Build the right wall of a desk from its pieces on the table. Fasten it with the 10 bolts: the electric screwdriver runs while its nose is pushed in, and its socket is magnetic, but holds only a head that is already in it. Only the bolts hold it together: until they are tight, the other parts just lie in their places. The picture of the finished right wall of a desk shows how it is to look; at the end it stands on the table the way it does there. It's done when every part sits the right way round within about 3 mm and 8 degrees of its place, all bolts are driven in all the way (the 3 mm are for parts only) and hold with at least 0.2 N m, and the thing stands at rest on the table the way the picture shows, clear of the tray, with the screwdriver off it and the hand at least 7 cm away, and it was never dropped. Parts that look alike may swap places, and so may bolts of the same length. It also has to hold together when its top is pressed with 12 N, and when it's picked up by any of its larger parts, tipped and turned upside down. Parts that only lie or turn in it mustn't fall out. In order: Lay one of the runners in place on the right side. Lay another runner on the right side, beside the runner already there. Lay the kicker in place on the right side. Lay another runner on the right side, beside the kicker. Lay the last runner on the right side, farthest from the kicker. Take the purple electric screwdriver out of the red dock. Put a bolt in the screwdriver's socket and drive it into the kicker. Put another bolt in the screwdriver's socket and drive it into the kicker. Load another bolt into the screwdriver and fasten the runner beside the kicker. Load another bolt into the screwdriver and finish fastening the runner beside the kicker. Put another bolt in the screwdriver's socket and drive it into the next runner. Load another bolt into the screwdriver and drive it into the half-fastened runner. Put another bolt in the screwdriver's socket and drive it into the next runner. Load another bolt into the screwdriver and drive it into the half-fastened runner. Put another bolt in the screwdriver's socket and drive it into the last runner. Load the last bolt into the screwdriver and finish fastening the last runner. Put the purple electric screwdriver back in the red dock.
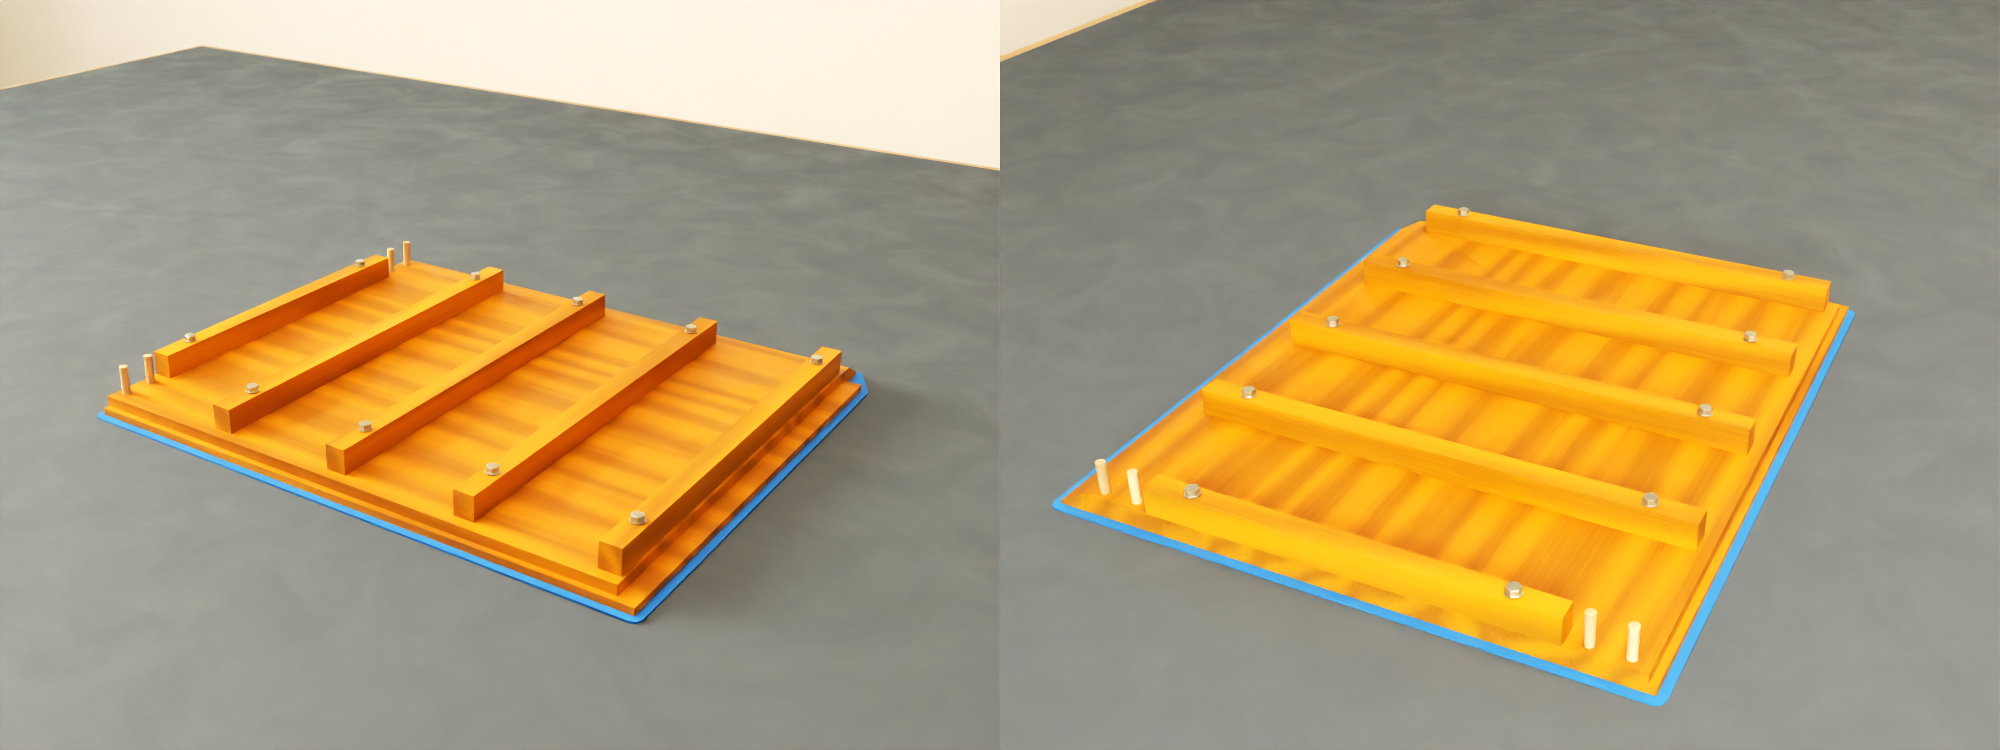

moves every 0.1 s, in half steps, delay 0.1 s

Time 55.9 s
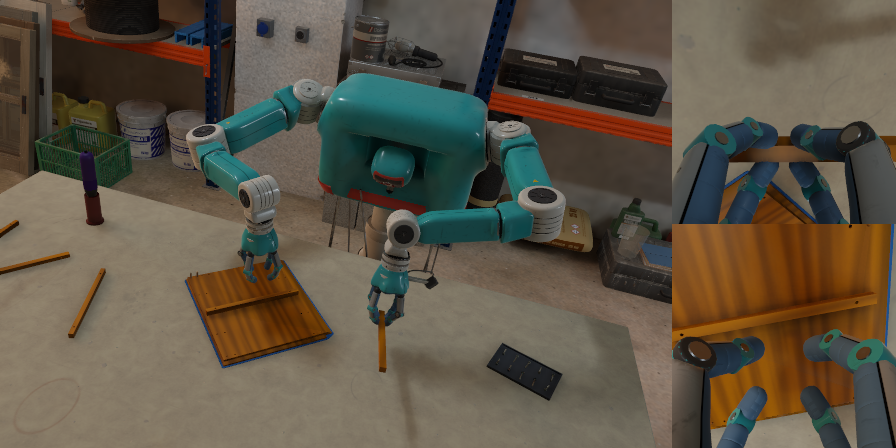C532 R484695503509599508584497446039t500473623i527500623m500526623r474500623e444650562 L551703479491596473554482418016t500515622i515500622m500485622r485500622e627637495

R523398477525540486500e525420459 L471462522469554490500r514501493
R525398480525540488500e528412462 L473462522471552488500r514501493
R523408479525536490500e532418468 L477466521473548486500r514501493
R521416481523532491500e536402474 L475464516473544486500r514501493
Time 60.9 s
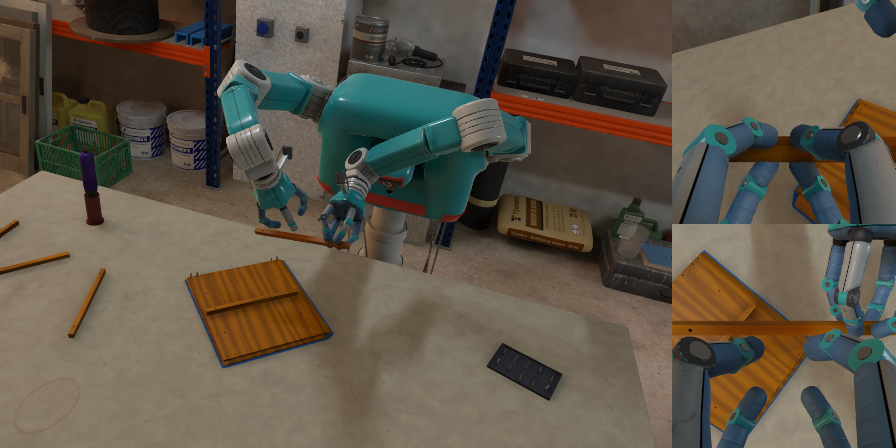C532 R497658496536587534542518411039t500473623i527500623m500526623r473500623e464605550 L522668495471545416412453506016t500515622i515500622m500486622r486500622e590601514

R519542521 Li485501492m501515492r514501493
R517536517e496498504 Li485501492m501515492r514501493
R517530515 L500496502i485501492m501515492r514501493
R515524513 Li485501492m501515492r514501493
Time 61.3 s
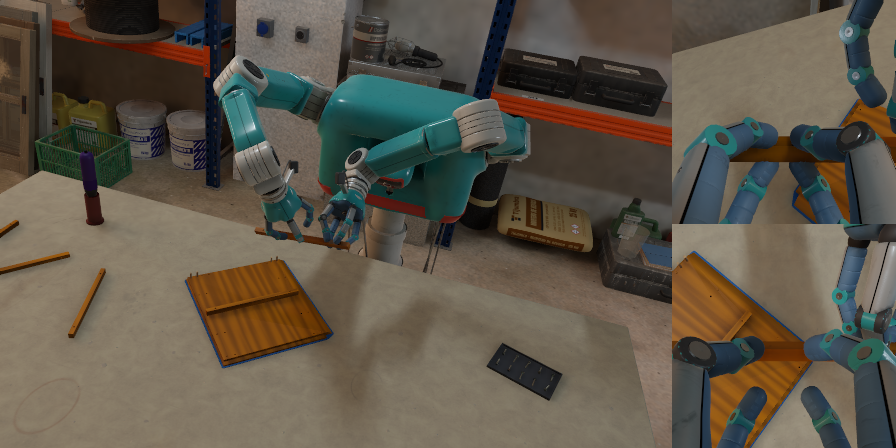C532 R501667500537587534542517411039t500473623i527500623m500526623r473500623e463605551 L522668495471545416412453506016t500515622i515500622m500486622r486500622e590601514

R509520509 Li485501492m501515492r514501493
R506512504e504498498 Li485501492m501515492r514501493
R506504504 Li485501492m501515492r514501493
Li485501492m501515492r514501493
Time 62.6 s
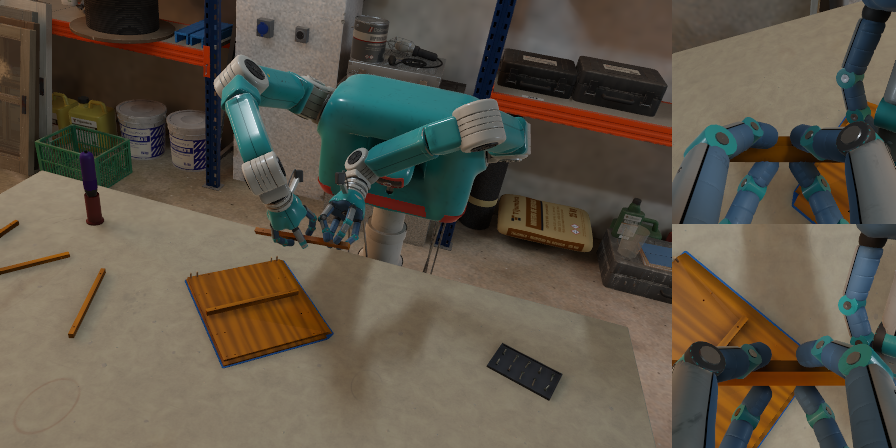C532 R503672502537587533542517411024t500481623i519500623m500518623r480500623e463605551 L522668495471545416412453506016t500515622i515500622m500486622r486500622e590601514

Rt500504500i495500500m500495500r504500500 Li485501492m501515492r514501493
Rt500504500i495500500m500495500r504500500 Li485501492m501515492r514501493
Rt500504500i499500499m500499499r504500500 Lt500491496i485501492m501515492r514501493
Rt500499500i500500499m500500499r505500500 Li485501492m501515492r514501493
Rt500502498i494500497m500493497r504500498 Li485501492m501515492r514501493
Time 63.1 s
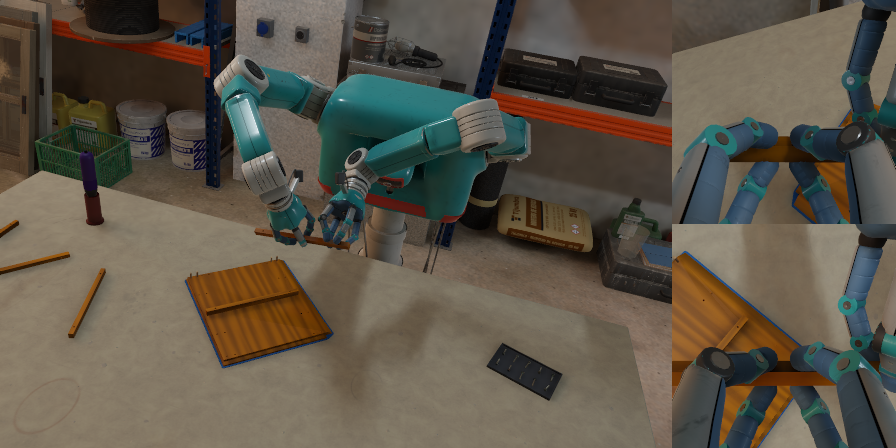C532 R503672502537587533542517411017t500485623i515500624m500516624r484500623e463605551 L522668495471545416412453506016t500515622i515500622m500486622r485500622e590601514

Rt500507496i487500494m500486494r509500495 Li485501492m501515492r514501493
Rt500511495i482500492m500482491r514500492 Li485501492m501515492r514501493
Rt500511495i482500491m500482491r514500492 Lt500491495i485501492m501515492r514501493
Ri483500491 Li485501492m501515492r514501493
Li485501492m501515492r514501493
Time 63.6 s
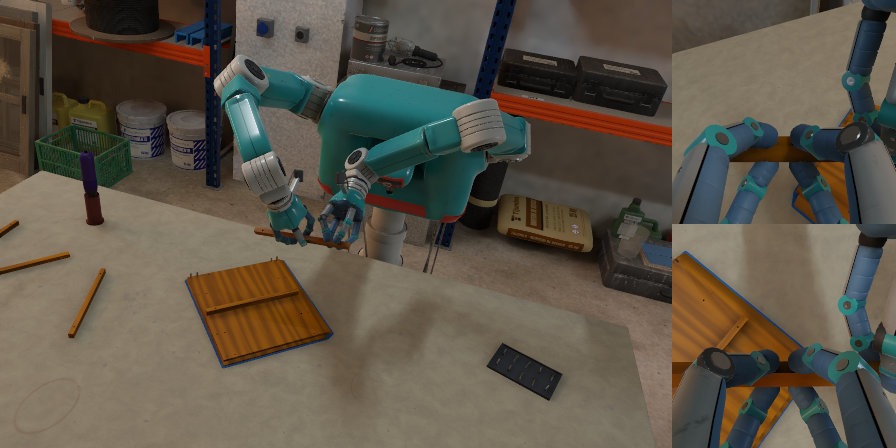C532 R503672502537587533542516411013t500486622i513500623m500513623r487500622e463605551 L522668495471545416412453505016t500515622i515500622m500485622r486500622e590601514

Li485501492m501515492r514501493
Li485501492m501515492r514501493
Li485501492m501515492r514501493
Li485501492m501515492r514501493
Li485501492m501515492r514501493
Li485501492m501515492r514501493
Li485501492m501515492r514501493
Li485501492m501515492r514501493
Li485501492m501515492r514501493
Li485501492m501515492r514501493
Li485501492m501515492r514501493
Rm501483491 Li485501492m501515492r514501493
Rm501483491 Li485501492m501515492r514501493
Rm501483491 Li485501492m501515492r514501493
Rm501483491 Li485501492m501515492r514501493
Rm501483491 Li485501492m501515492r514501493
Rm501483491 Li485501492m501515492r514501493
Rm501483491 Li485501492m501515492r514501493
Rm501483491 Li485501492m501515492r514501493
Rm501483491 Li485501492m501515492r514501493
Rm501483491 Li485501492m501515492r514501493
Rm501483491 Li486501493m501514493r513501494
Rm501483491 Lt500496498i493501497m500507497r506501497
Rm501483491 Lt500501500i501500500m500499500r500500499
Rm501483491 Lt500502500i502500500m500499500r499500500
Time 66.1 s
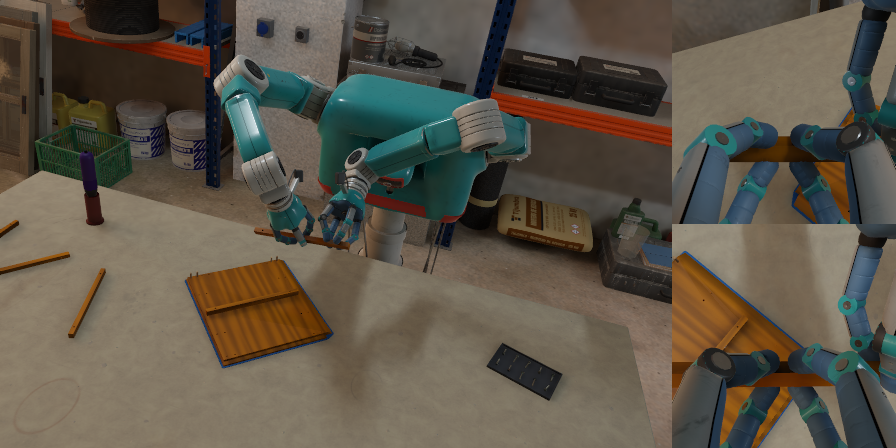C532 R503672502537587533542516411013t500486622i513500623m500513623r487500622e463605551 L522668495471545416412453505020t500517622i517500623m500484623r484500622e590601514

Rm501483491 Lt500503500i502500500m500498500r498500500
Rm501483491 Lt500503500i503500500m500497500r497500500
Rm501483491 Lt500509500i510500500m500490500r490500500
Rm501483491 Lt500509501i511500500m500488500r488500500
Rm501483491 Lt500506501i508500500m500491500r492500501
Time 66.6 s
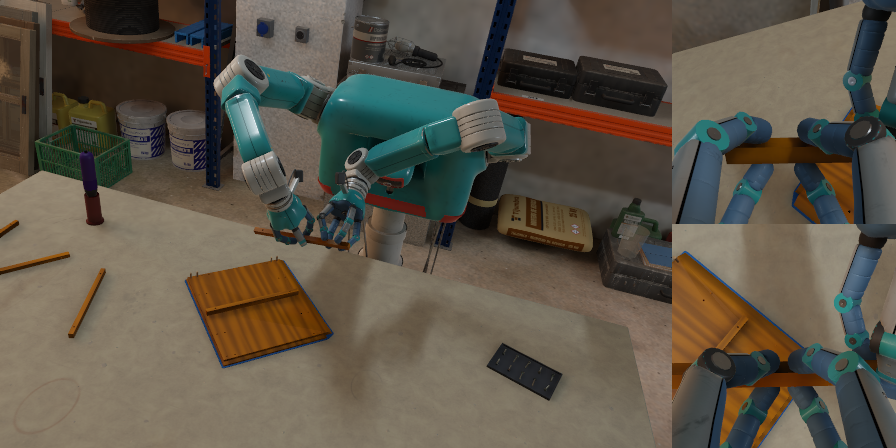C532 R503672502537587533542517411013t500487622i513500623m500513623r487500622e463605551 L522668495471545416412453506036t500525622i524500623m500476623r476500622e590601514

Rm501483491 Lm500496500
Rm502483491 Li501500500
Rm502483491 L502494506
Rm502483491 L505492512
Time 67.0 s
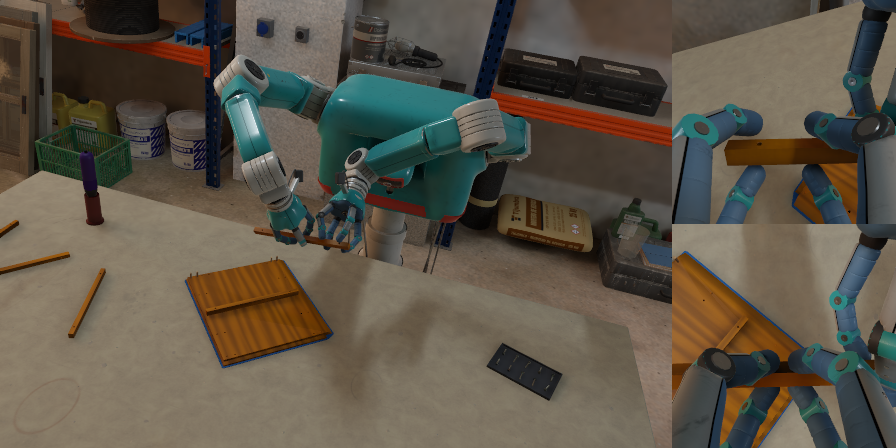C532 R503672502537587534542517411013t500487622i513500623m500513623r487500622e463605551 L522668496471545416412453506042t500527623i528500623m500472623r472500623e590601514

Rm502483491 L512484527
Ri484500492m502483491 L519476545e499474514
R500494500m502483491 L531480546506500496500
R498490500m502483491 L542492533516500493500
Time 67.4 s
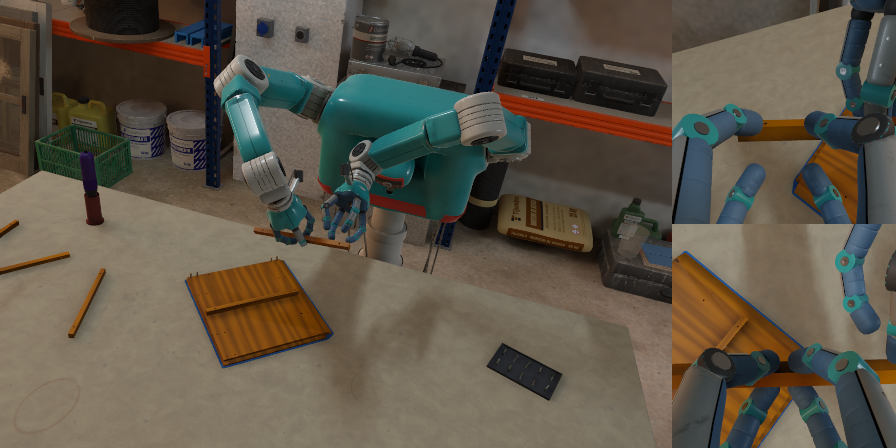C532 R503671502537587533542516411013t500487622i513500623m500513623r487500622e464605551 L526664503471547417412454505042t500527623i528500623m500472623r472500623e591597516

R492498494496494502500i484500491m502483491 L558512508527500490500
R485514489488486503500m502483491 L569532486539500486500
R479540487478474505500m502483491 L578542475545500485500
R475564484470462506500m502483491 L584546473547500483500e605514454
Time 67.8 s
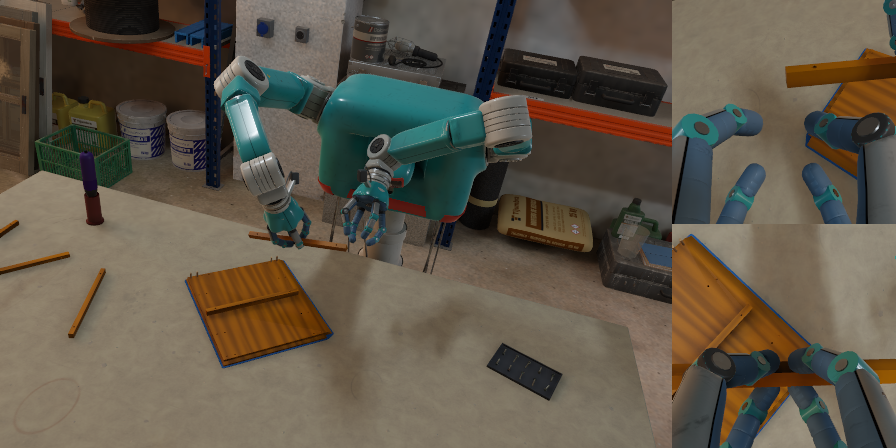C532 R500676499532590529551510415013t500487622i513500623m500513623r487500622e463606550 L540671502476569432408462494042t500527623i528500623m500472623r472500623e607597507

R473578482465454510500m502483491 L586548471549500483500
R471580480467452512500m502483491 L584548469549500483500
R473582480469452514500m502483491 L586550467549500483500
R475582482471450516500m502483491 L586550469549500483500e587530483
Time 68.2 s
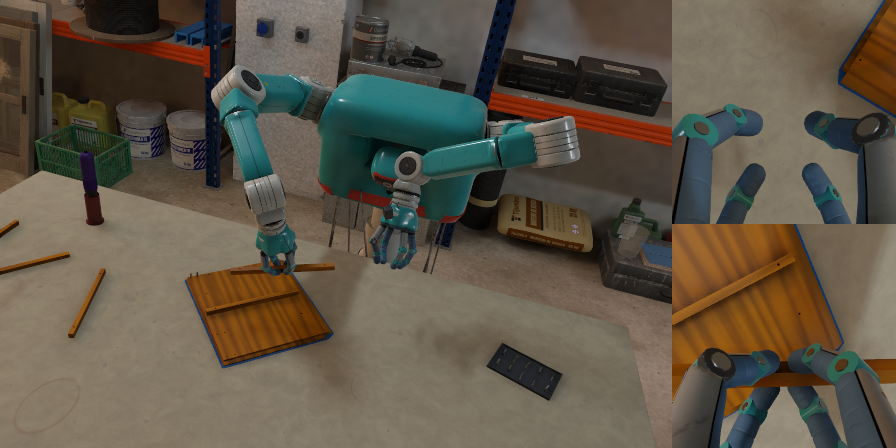C532 R493694494517597515577497437013t500487622i513500623m500513623r487500622e462612549 L559683496486592462404479483042t500527623i528500623m500472623r472500623e630603500

R477580485473452516500m502483491 L582550471547500483500
R479580485477458517500m502483491 L576548471545500483500
R483570489485468513500m502483491 L562542476539500486500
R490552495492482507500m502483491 L543526485527500492500
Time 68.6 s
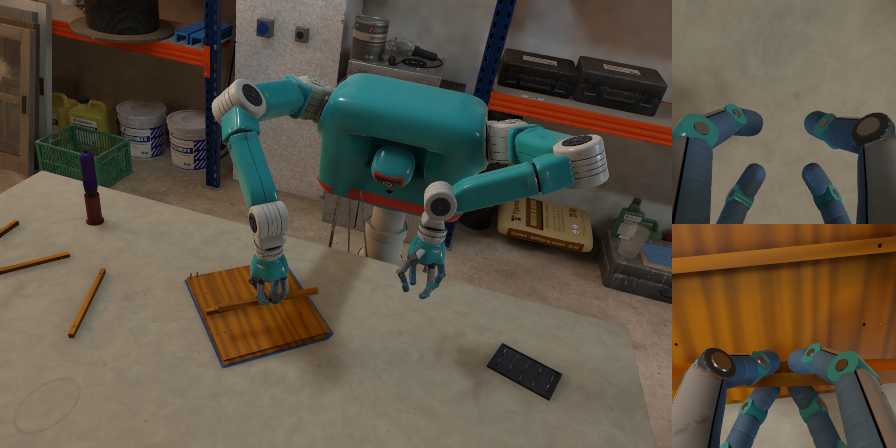C532 R489711490503600502594498465013t500487622i513500623m500513623r487500622e463619546 L575694490497600495403496478042t500527623i528500623m500472623r472500623e643611498

R494534500496494504500m502483491 L524512494512502495500
R498520502m502483491 L508502498504502498500
R498510502498500500500m502483491
Rm502483490 L500496502
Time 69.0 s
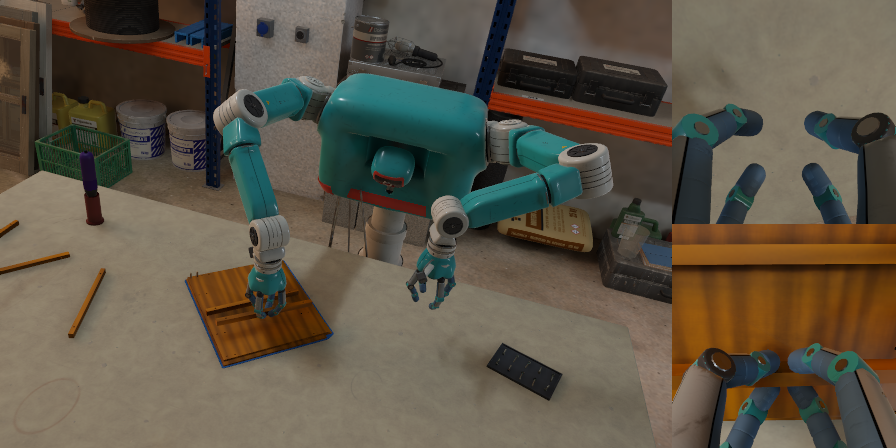C532 R488717490501600500595499468013t500487622i513500623m500513623r487500622e464622545 L579696489499600501402499479042t500527623i528500623m500472623r472500623e644613498

Rm503483490
Rm503483490
Rm503483491
Rm503483491
Rm503483491
Rm503483491
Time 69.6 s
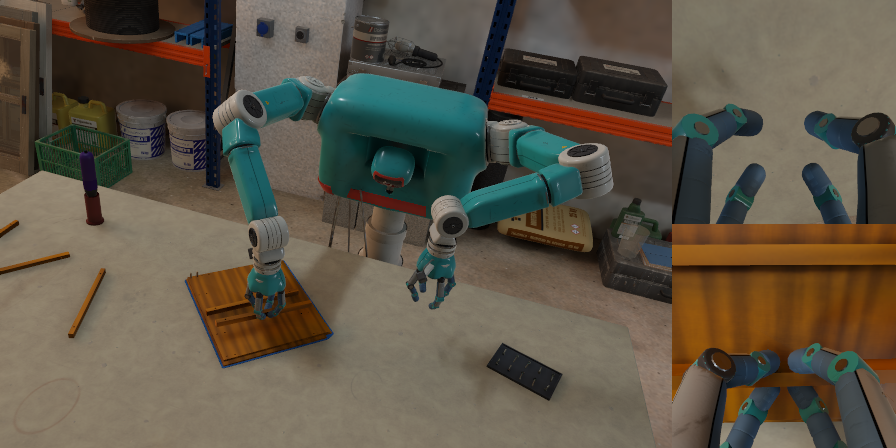C532 R487717490501600500595499468013t500487622i513500623m500513623r487500622e464622545 L579696490499600501402500479042t500527623i528500623m500472623r472500623e644613498

Rm503483491
Rm503483491
Rm503483490
Rm503483490
Rm503483490
Rt501510495m503483491
Rt501510495m503483491r513500493
Rt501510495m503483491
Rt501510495m503483490
Rt501510495m503483490
Rt501510495m503483490
Rt501510495m503483491
Rt501510495m503483491
Rt501510495m503483491
Rt501510495m503483491
Rt501510495m503483491
Rt501510495m503483491
Rt501510495m503483491
Rt501510495m503483491
Rt501510495m503483491r512500494
Rt501510495m503483491
R500498500t501510495m503483491
R500502500502500500500m503483490
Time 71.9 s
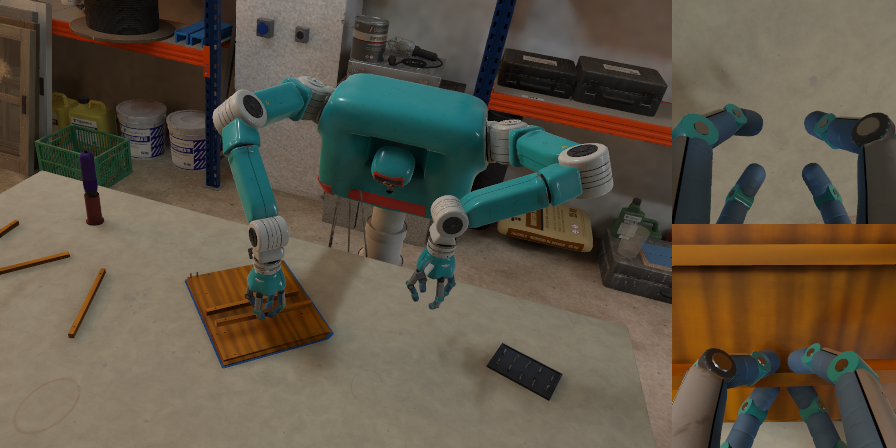C532 R487717490501600500595499468013t500487622i513500623m500513623r487500622e464622545 L579696490499600501402500479042t500527623i528500623m500472623r472500623e644613498

R500508500504500498500m503483490
R502512500504500496500m503483490
R502514502504500496500m503483490
R500512502t501510495m503483491
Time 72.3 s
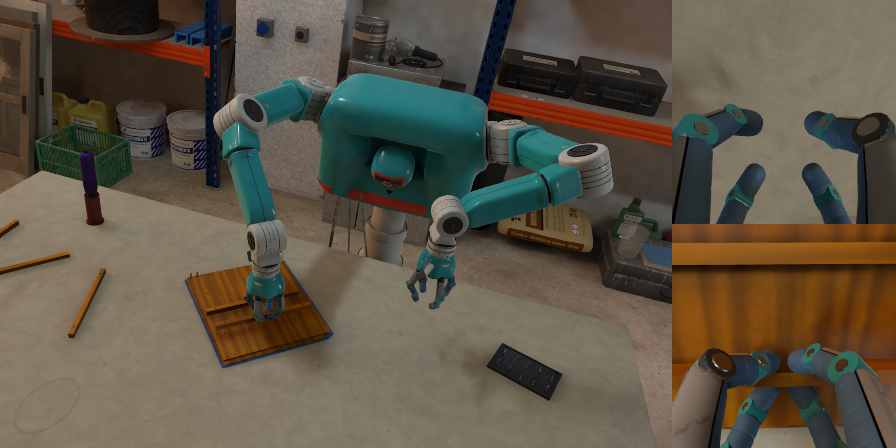C532 R487720490503600503595498468013t500487622i513500623m500513623r487500622e464626545 L579696490499600501402500479042t500527623i528500623m500472623r472500623e644613498

R500510500t501510495m503483491
R502508502t501510495m503483491
R500504502t501510494m503483490
R500500502t501510494m503483490
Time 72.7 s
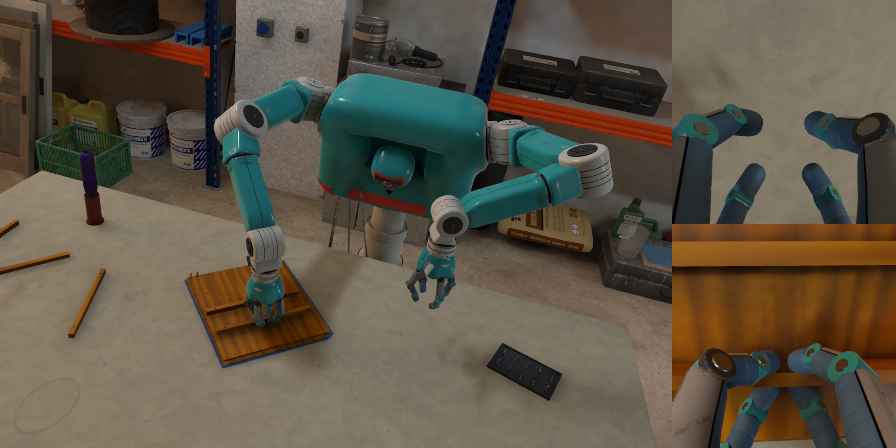C532 R488723490503600503595498468013t500487622i513500623m500513623r487500622e465628544 L579696490499600501402500479042t500527623i528500623m500472623r472500623e644613498

Rt501510495m503483491
Rt501510495i484500491m503483491
Rt501510495m503483491
Rt501510495m503483491
Rt501510495m503483491
R500498500m503483490
Rm503483490
Rt501510495m503483491
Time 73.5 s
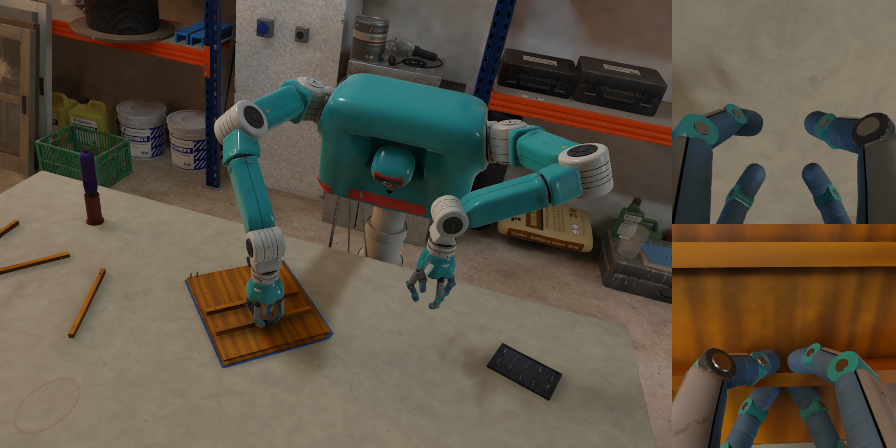C532 R487723490503600503595498468013t500487622i513500623m500513623r487500622e465628544 L579696490499600501402500479042t500527623i528500623m500472623r472500623e644613498

Rt501510495m503483491
Rt501510495m504483491
Rt501510495m504483491
Rt501510495m504483491
Rt501510495m504483491
Rt501510495m504483491
Rt501510495m504483491
Rt501510495m504483491
Rt501510494m504483490
Rt501510494m504483490
Rt501510495m504483491
Rt501510495m504483491
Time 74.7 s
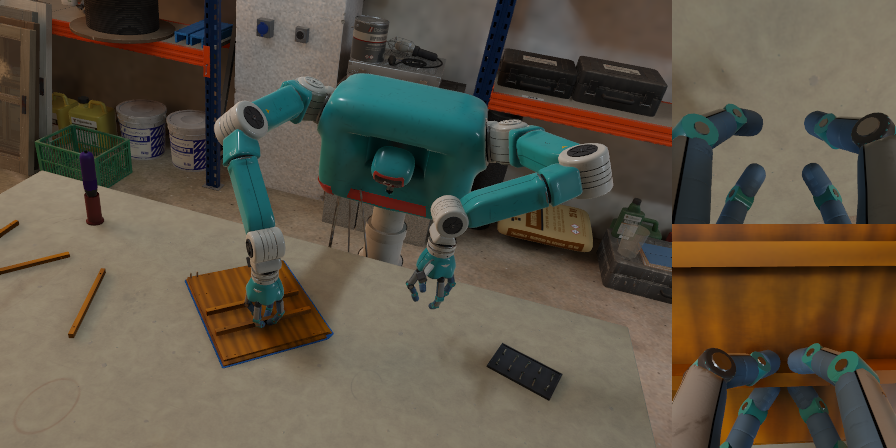C532 R487723490503600503595498468013t500487622i513500623m500513623r487500622e465628544 L579696490499600501402500479042t500527623i528500623m500472623r472500623e644613498

Rt501510495m504483491
Rt501510495m504483491
Rt501510495m504483491
Rt501510495m504483491
Rt501510494m504483490
Rt501510494m504483490
Rt501510495m504483491
Rt501510495m504483491
Rt501510495m504483491
Rt501510495m504483491
Rt501507496i488500494m503488494r508500496
Rt500502499i496500499m501496499r502500499
Rt500499500i501500500m500501500r499500500
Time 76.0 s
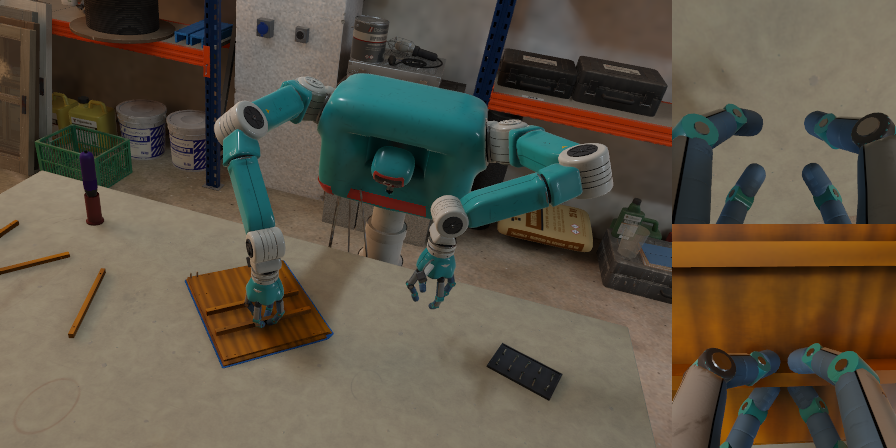C532 R487723490503600503595498468014t500486622i513500623m500513624r486500622e465628544 L579696490499600501402500479042t500527623i528500623m500472623r472500623e644613498

Rt500498500i502500500m500502500r498500500
Rt500497500i503500500m500503500r497500500
Rt500496500i505500500m500505500r496500500
Rt500489500i512500499m500512499r489500500
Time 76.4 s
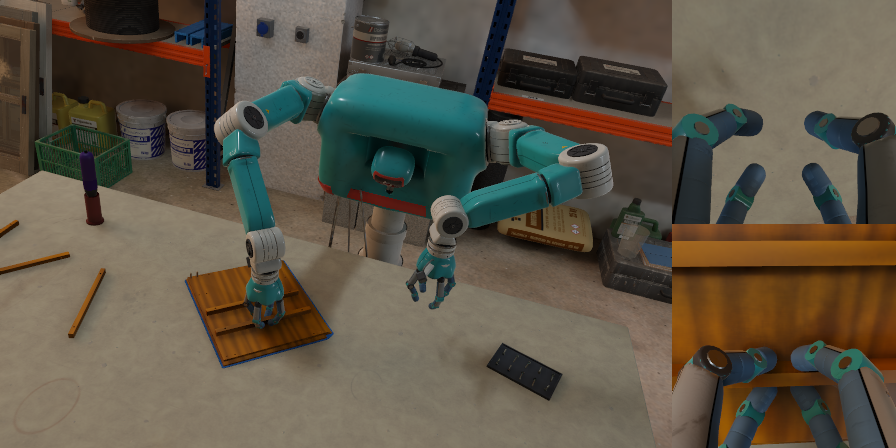C532 R487723490503600503595498468021t500483622i517500624m500517624r483500622e465628544 L579696490499600501402500479042t500527623i528500623m500472623r472500623e644613498

Rt500491500i510500499m500510499r491500500
Rt500495501i506500500m500506500r494500501
Rm500502500
hold
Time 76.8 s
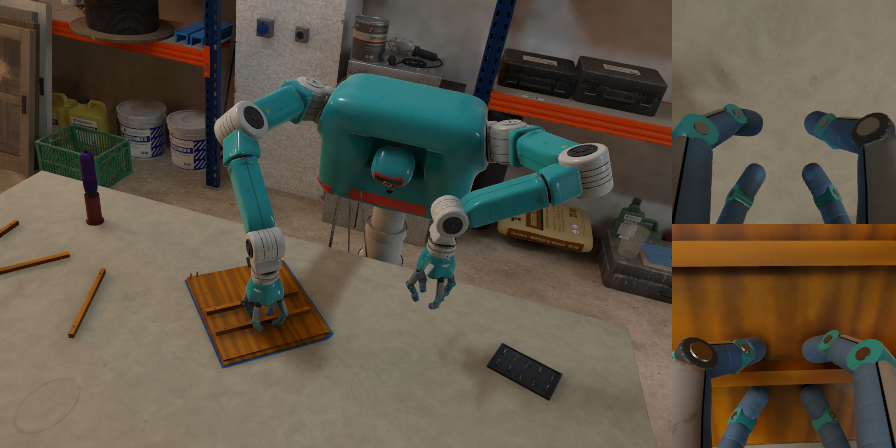C532 R487723490503600503595498468038t500475623i526500623m500526623r475500623e465628544 L579696490499600501402500479042t500527623i528500623m500472623r472500623e644613498

hold
R500492502
R500474502
R502454504
R503436508
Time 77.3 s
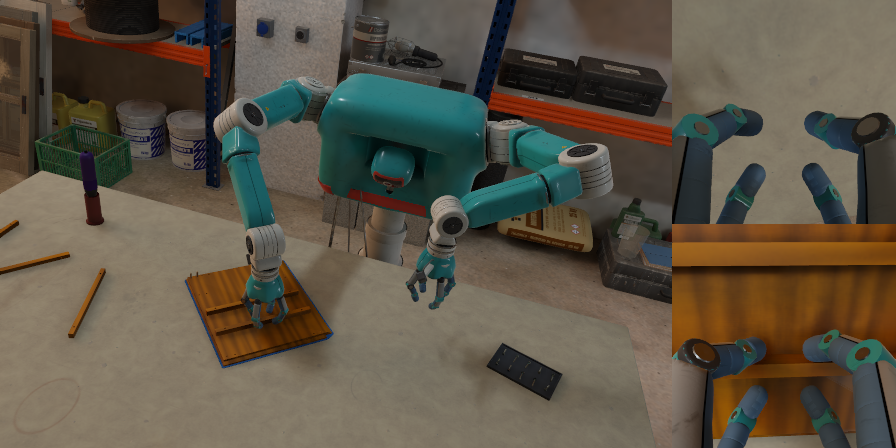C532 R487718490503600503595498468038t500475623i526500623m500526623r474500623e464625545 L579696490499600501402500479042t500527623i528500623m500472623r472500623e644613498

R505426512
R507416522
R512410533
R515406541498500502500
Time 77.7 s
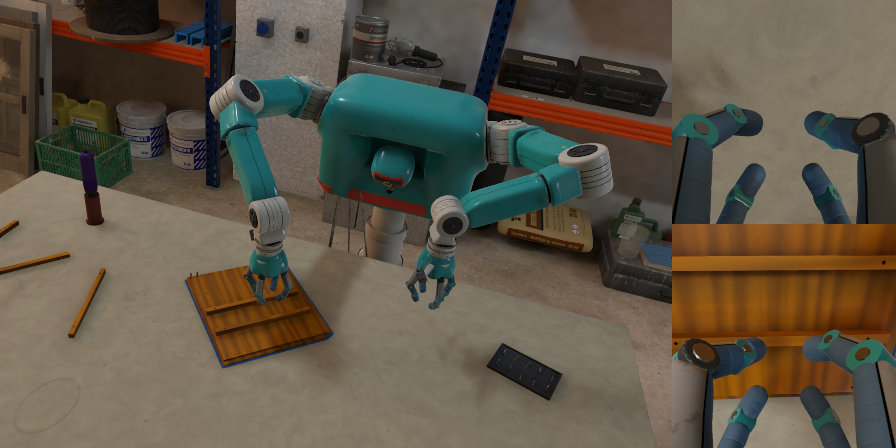C532 R489701494503600503595498468038t500475623i526500623m500526623r474500623e461611550 L579696490499600501402500479042t500527623i528500623m500472623r472500623e644613498

R519404547
R519404549
R517406547500500502500
R519404545
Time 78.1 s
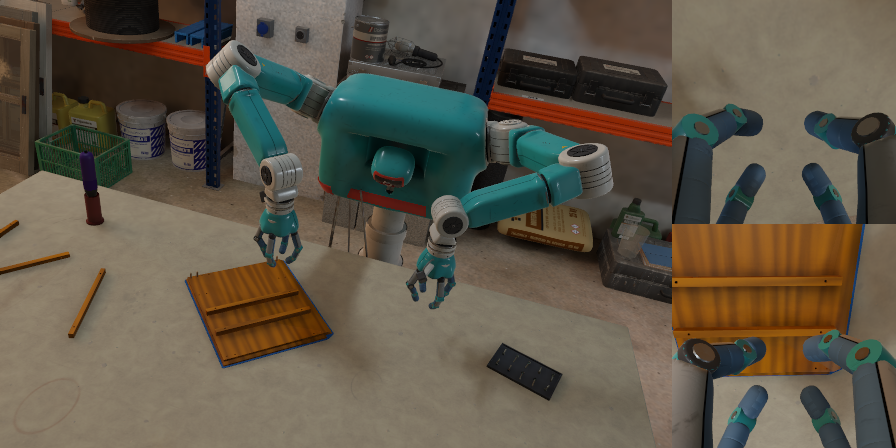C532 R493681504502600501595499468038t500475623i526500623m500526623r474500623e458596559 L578696490499600501402500479042t500527623i528500623m500472623r472500623e644613498

R519402543500500502500
R519404541
R518414537498500502500
R512438527
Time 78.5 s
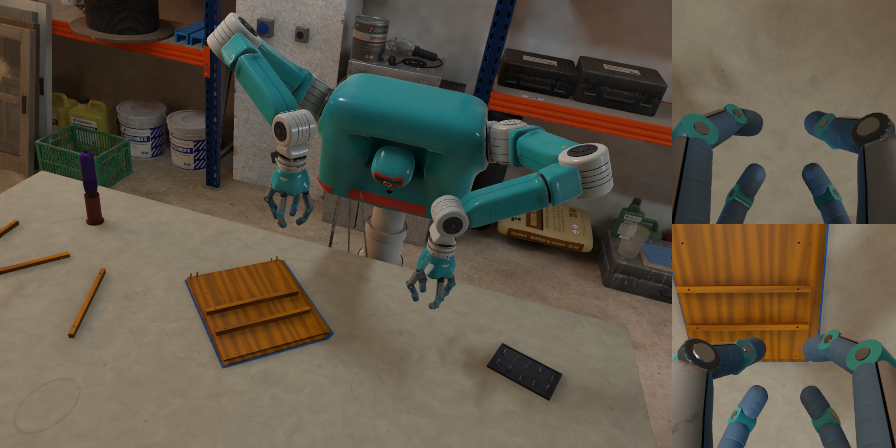C532 R497661513501600500595499468038t500475623i526500623m500526623r474500623e457584569 L579696490499600501402500479042t500527623i528500623m500472623r472500623e644613498

R505460516
R502480508
hold
hold
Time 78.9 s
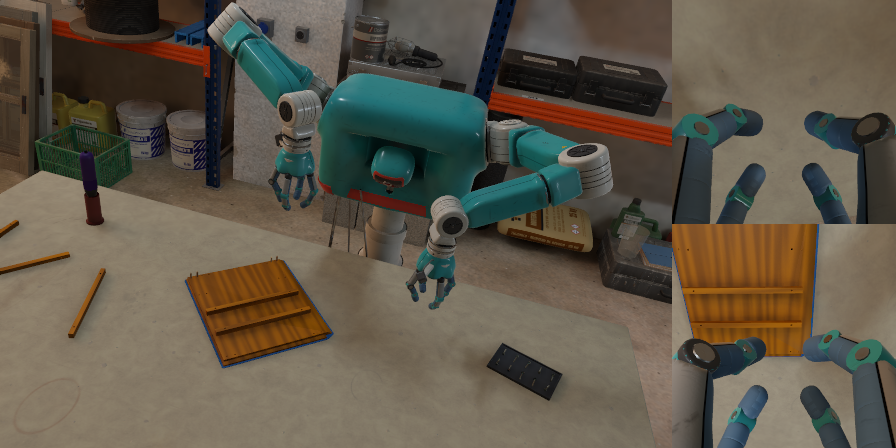C532 R497656515500600500595500468038t500475623i526500623m500526623r474500623e457582572 L579696490499600501402500479042t500527623i528500623m500472623r472500623e644613498

hold
hold
hold
hold
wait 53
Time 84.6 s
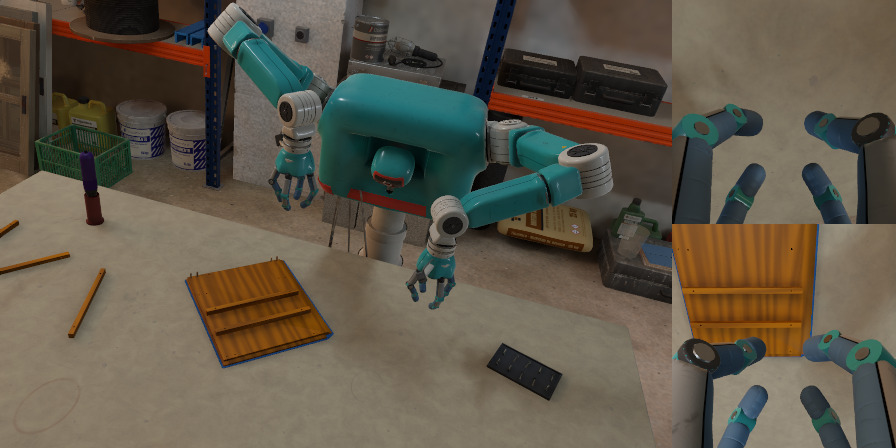C532 R497656515500600500595500468038t500475623i526500623m500526623r474500623e457582571 L579696490499600501402500479042t500527623i528500623m500472623r472500623e644613498

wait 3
B496500500
B487500500
B477500500
B468500500
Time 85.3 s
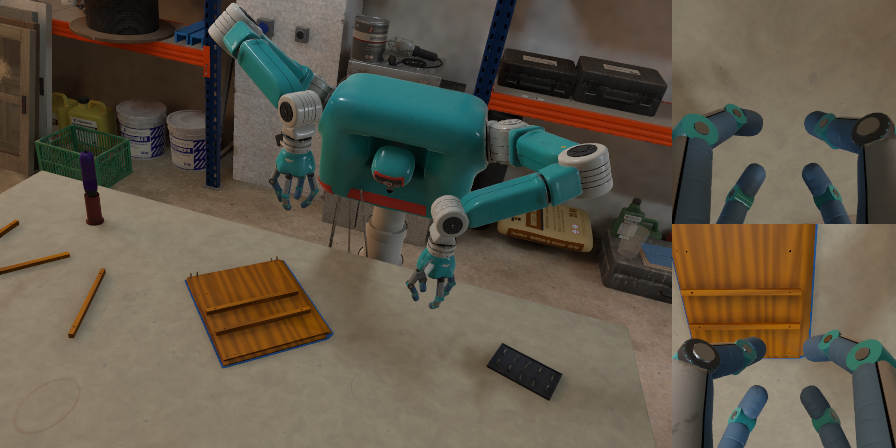C532 R498657518501600500595500468038t500475623i526500623m500526623r474500623e458582577 L580696493499600501402500479042t500527623i528500623m500472623r472500623e646613503

B459500500
B450500500
B443500500
B438500500
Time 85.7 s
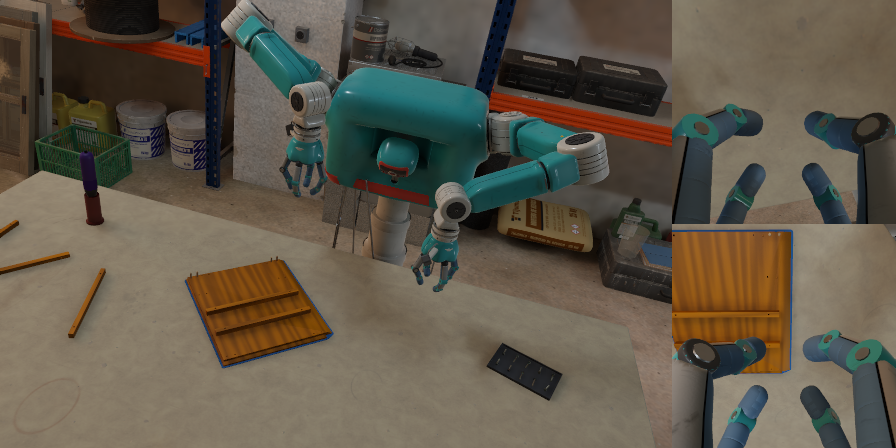C532 R504657537501600500595500468038t500475623i526500623m500526623r474500623e465582597 L585696511499600501402500479042t500527623i528500623m500472623r472500623e652613523

B434500500
B432500500
B432500500
B435500500
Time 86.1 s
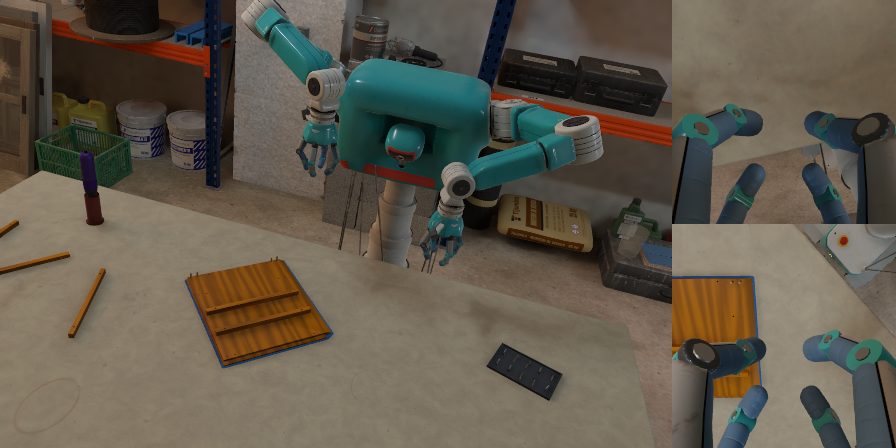C532 R513656564500600500595500468038t500475623i526500623m500526623r474500623e473582624 L594696539499600501402500479042t500527623i528500623m500472623r472500623e661613551

B438500500
B443500500
B449500500
B457500500
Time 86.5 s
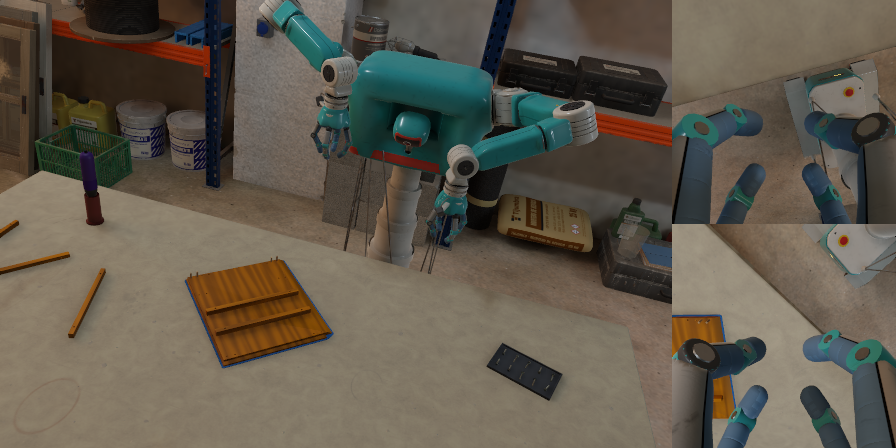C532 R521656589500600500595500468038t500475623i526500623m500526623r474500623e481582648 L602696564499600501402499479042t500527623i528500623m500472623r472500623e668613574

B467500500
B476500500
B487500500
B496500498
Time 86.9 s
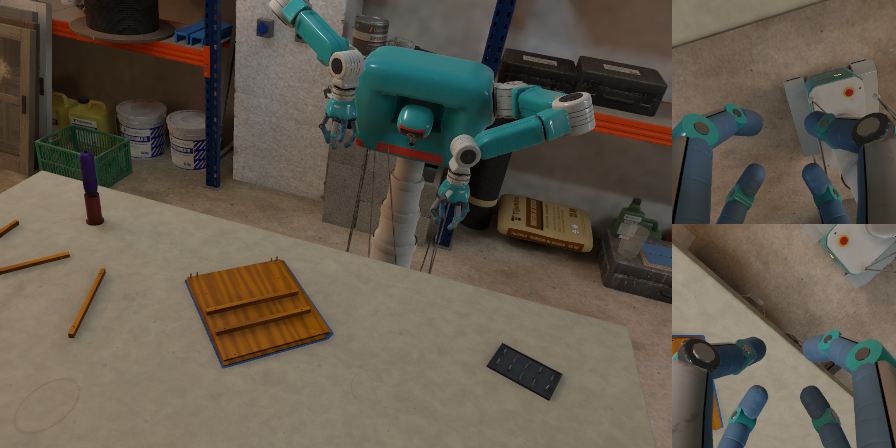C532 R524656602500600500595500468038t500475623i526500623m500526623r474500623e484582658 L606696577499600501402499479042t500527623i528500623m500472623r472500623e672613585

R496498500 L494498498 B501500492
R490498507500502500500 L484498497500502500500 B503500482
R481496521500506500500 L474496502500506500500 B505500472
R476494527500508500500e486494525 L470496504500508500500 B506498465
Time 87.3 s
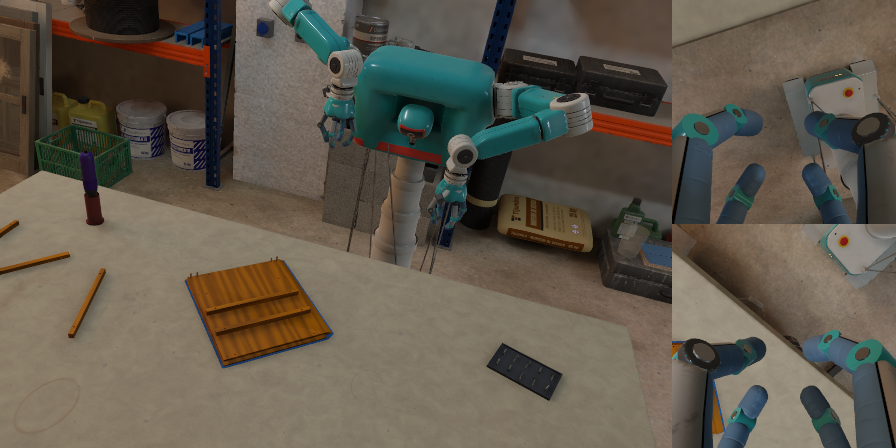C532 R520656605500600500593500463038t500475623i526500623m500526623r474500623e481582665 L600696575499600501401499483042t500527623i528500623m500472623r472500623e664613580

R475498522500508500500 L468498502500508500500 B507497457
R477498521500508500500 L468498502500508500500 B508496450
R479498523500508500500 L468496506500506500500 B510494445
R481496523500506500500 L473496508500506500500 B511492442
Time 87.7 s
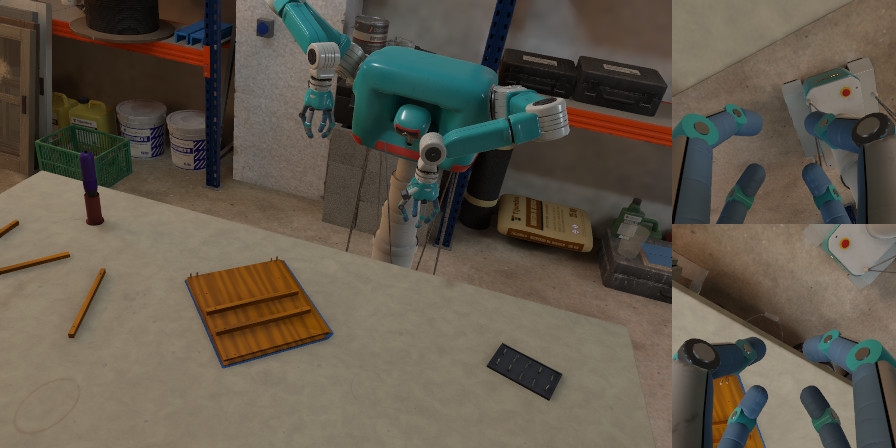C532 R504656619500600500583500445038t500475623i526500623m500526623r474500623e476582686 L576696574500600501400500504042t500527623i528500623m500472623r472500623e639615567

R485498517 L479498509 B511490442
R489498513500502500500 L486498507 B512487441
R491496513 L487496509498502500500 B513485437
R489496515500502500500 L485496511 B514482438
